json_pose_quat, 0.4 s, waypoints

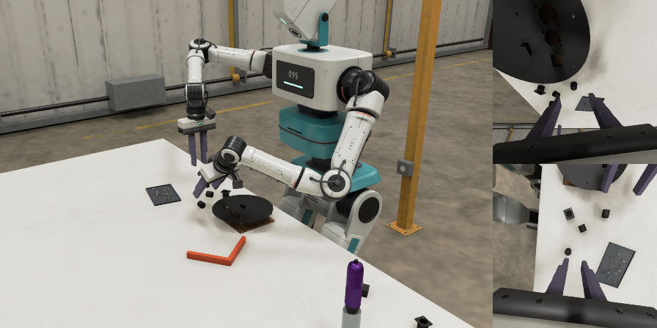R 391 -238 107, 0 0 -100, 100 5 0, 30. L 460 -48 85, 4 -67 -74, 98 16 -9, 66. Base. Camera 1081 1237 751, -48 -79 -38, -85 52 -2
{"right": {"position": [0.391, -0.238, 0.107], "rotation": [0.001, 0.690, 0.724, 0.000], "gripper": 0.030}, "left": {"position": [0.460, -0.048, 0.085], "rotation": [0.244, 0.591, 0.722, -0.264], "gripper": 0.066}, "base": [0.000, 0.000, 0.000]}

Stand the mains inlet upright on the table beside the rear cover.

{"right": {"rotation": [0.002, 0.690, 0.723, 0.000]}, "left": {"position": [0.442, 0.043, 0.086], "rotation": [0.101, 0.376, 0.884, -0.259]}}
